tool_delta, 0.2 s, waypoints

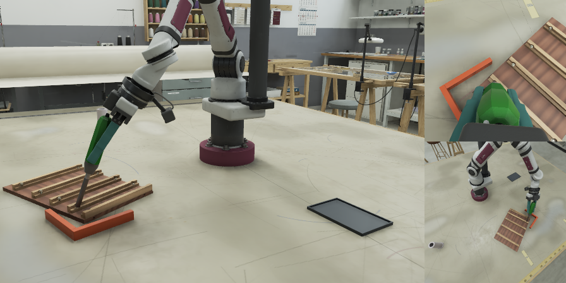R -241 246 801, -57 82 -6, -9 0 100, 29. Camera 379, 0 26 97, 100 0 0

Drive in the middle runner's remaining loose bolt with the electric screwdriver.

R489501494500509499471
